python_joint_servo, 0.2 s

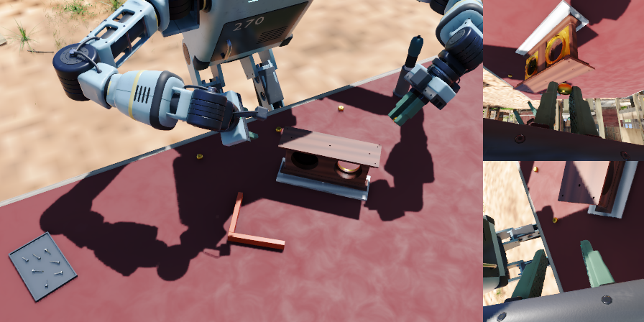R joints 112 62 -82 106 -51 79 -28, 436 -211 933, -30 62 -72, 84 -18 -51, 44. L joints 112 40 -76 86 117 -65 115, 583 98 956, 1 -73 -69, 97 -17 19, 17. Torso joints 363. Base. Camera 1165 -598 1727, -60 30 -74, 44 90 0
right.servo_j([1.961, 1.075, -1.427, 1.842, -0.895, 1.380, -0.485])
right.gripper.move(0.044)
left.servo_j([1.946, 0.693, -1.322, 1.499, 2.036, -1.141, 2.010])
left.gripper.move(0.017)
torso.move(0.363)
base.move(0.000, 0.000, 0.000)

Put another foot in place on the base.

right.servo_j([1.951, 1.097, -1.431, 1.823, -0.902, 1.479, -0.784])
left.servo_j([2.003, 0.671, -1.408, 1.466, 2.067, -1.111, 2.179])
left.gripper.move(0.000)
torso.move(0.355)
